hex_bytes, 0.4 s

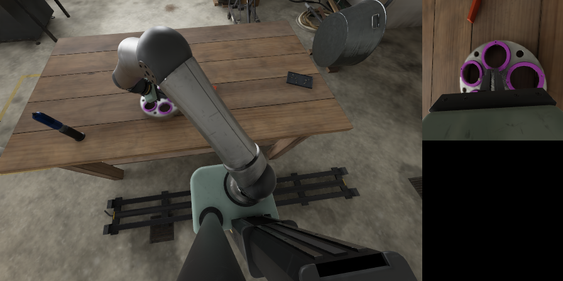R -242 577 509, 37 85 39, 27 30 -91, 6. Base. Camera 632, 0 91 40, 100 0 0

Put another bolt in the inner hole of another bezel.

7F180A81D800800800FFF800800800
